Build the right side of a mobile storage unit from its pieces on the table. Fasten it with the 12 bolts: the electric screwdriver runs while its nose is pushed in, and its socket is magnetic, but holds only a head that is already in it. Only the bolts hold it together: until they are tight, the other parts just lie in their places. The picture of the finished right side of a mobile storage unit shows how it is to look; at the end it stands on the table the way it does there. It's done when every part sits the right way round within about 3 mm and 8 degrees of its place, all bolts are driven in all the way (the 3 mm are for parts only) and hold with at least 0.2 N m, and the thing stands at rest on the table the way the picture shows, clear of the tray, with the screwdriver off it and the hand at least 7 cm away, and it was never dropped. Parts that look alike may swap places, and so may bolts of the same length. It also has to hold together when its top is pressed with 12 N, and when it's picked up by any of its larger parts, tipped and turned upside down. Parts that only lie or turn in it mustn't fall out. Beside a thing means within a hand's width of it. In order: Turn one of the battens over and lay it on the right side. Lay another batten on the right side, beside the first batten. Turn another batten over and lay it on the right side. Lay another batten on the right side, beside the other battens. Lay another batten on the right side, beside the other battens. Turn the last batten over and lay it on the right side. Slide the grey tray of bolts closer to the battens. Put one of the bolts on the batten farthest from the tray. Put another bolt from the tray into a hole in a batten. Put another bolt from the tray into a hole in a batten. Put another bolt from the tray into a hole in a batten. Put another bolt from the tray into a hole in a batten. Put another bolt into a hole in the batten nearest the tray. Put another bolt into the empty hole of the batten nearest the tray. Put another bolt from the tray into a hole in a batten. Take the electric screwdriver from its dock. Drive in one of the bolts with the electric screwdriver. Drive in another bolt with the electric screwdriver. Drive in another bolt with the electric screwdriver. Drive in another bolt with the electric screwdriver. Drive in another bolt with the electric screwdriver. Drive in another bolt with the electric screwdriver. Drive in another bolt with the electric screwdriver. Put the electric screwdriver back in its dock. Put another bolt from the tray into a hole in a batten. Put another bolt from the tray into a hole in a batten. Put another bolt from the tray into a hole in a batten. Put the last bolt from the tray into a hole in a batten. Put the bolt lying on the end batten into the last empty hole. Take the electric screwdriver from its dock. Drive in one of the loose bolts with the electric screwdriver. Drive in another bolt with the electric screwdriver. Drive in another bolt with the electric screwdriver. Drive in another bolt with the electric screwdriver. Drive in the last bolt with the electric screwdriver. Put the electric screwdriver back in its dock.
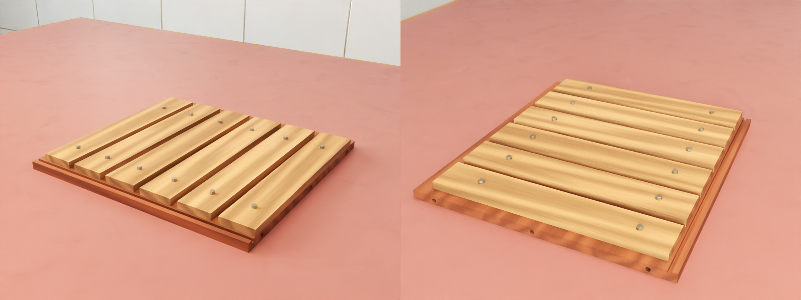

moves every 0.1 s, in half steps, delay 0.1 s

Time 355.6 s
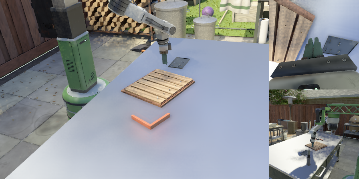C530 R525689640509600503507496600006e473583596

R461504464491494464500
R470508472493494472500
R479514481495496482500
R490518489497498490500
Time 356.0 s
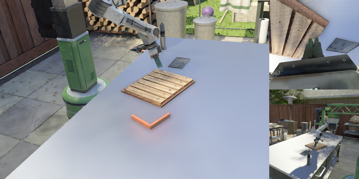C530 R518691634532595499502501600006e449583597

R496520496
R499516498
R500508500
hold
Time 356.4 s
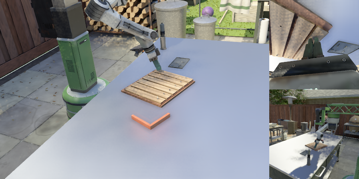C530 R517694632534594498501502600006e444587598

hold
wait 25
R500504500
R500508500
R500508500
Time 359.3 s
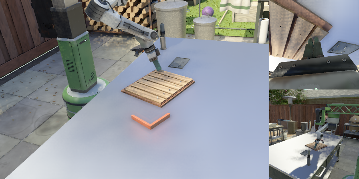C530 R517695633534594498501502600006e444587598

R498506501
R498506501
R500504500
R500504500
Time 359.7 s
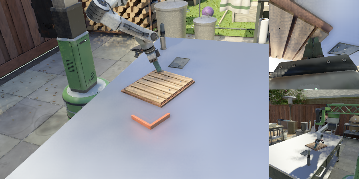C530 R517696633534594498501502600006e444589598

R500504500
hold
hold
hold
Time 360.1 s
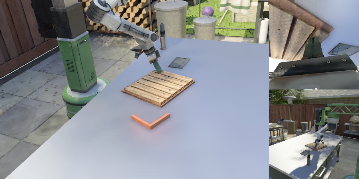C530 R517697633534594498501502600006e444589598

hold
hold
hold
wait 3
R500500500501500497514
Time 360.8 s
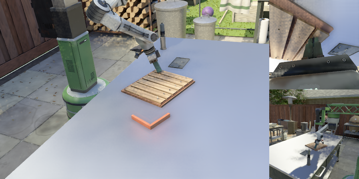C530 R517697633534594498501502600006e444589598

R500500500501500497507
R500500500500500500500
hold
R500500500
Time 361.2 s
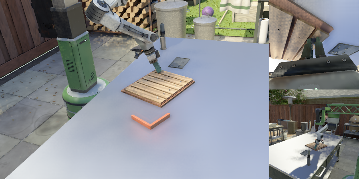C530 R517697633535594498501501600018e444590598

hold
hold
R500490500
R501474502
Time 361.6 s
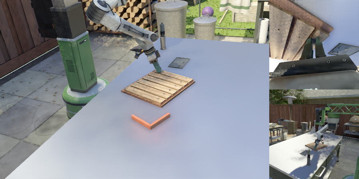C530 R517697633535594498501501600013e444590598

R506466504499504507500
R514468506497510520503e555474493
R525478510498516535500
R532484515497522547500
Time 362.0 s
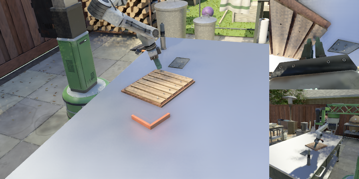C530 R519692633529596496505503600013e449584597

R539488519499524555500
R539494523500524558495
R539496523503524559500e636530521
R539496525505524558500
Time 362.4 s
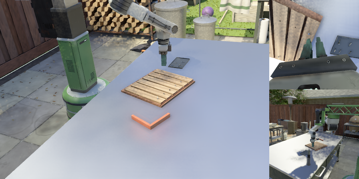C530 R526689637491599494519508598016e480583598

R540494527509524558505
R544492529513522556500
R544496529517522556500
R545496531519520555500
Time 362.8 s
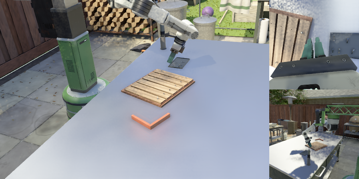C530 R535688642451587505531513594011e503593604

R546500528520518553500
R543504527522518547500
R536516522520514539500
R529526517515510530500
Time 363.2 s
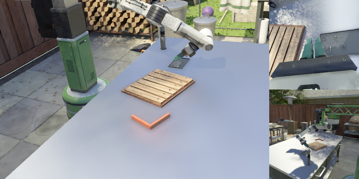C530 R545688648424560525540512591011e521609616

R519532511509506518500e533556555
R506530504504504507500
R499520498
hold
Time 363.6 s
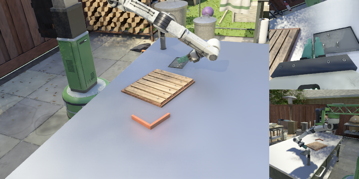C530 R549693651418546534543511590011e528622627

hold
hold
R500500500
hold
hold
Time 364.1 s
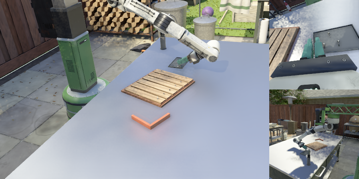C530 R549694651418546534543511590011e528622627

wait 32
R496500502
R488502508
R479504515
R469506523
R464510527500502500500
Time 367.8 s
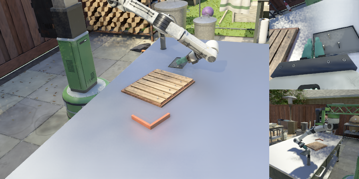C530 R547695652418546534543511590011e526622626

R470512524
R478514518
R488514508
R495512503
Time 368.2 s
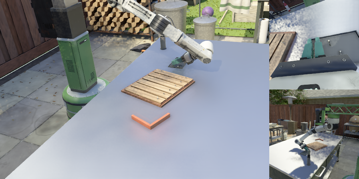C530 R541698657418546534544511589011e522623623

R500508500
hold
hold
R498498501500500500496
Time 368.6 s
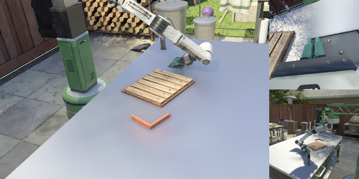C530 R540699657418546534544511589011e522624623

hold
hold
hold
R500500500500500500497
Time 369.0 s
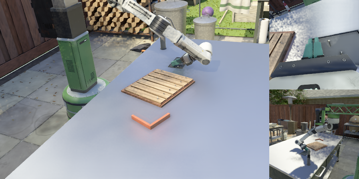C530 R540699658418546534544511589007e522624623

hold
R500500500
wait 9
R500492500
R500478500
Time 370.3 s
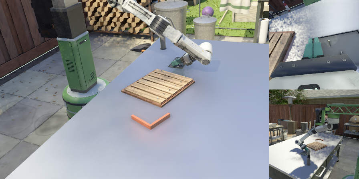C530 R540699658418546534544511589006e522624623

R495460494496500493500
R481448480487498479500
R467450465480498465500
R455464456475496455500e420396426
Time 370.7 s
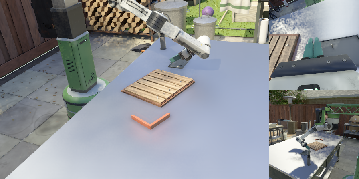C530 R537691655423556530544512589006e518617617

R451482451473494446500
R451496447474492444500
R452504446476492443500
R455504447477490442500
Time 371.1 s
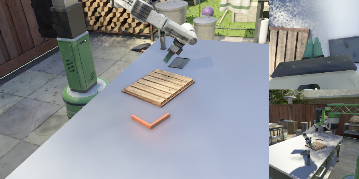C530 R527688644449585514544512589006e499596603

R454504449481488440500
R455502451483488439500
R459502454484488441500
R462502456487486444500
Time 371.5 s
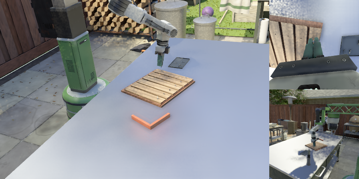C530 R518689634490599498541506591006e473584596

R464502460491486451500
R468502467492488457500
R476506474492492466500
R482512482494494476500
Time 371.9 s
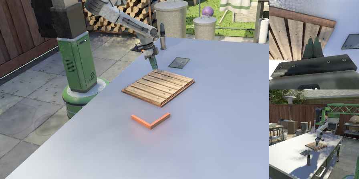C530 R510690626525597491534500594006e444580599

R490518489497496486500
R496520496
R499516498
R500508500500500500500
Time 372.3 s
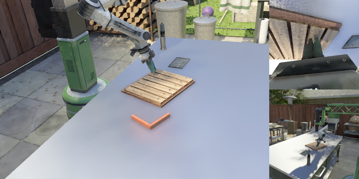C530 R509693624533594490531499595006e433584601

hold
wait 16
R500502500
R500508500
R500510500
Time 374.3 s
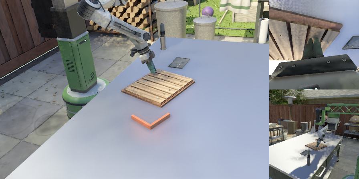C530 R509694624533594490531499595006e433585601

R500508500
R500506500
R501504502
R501504502
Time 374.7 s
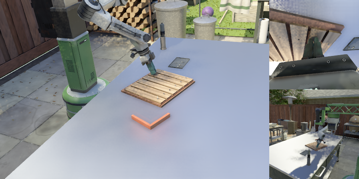C530 R509696624533594490531499595006e433587601

R498504501
hold
R500502500
hold
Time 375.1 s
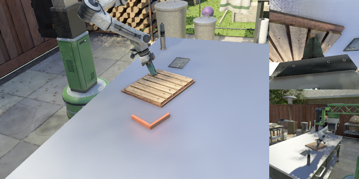C530 R508697624533594490531499595006e433588601

hold
hold
hold
hold
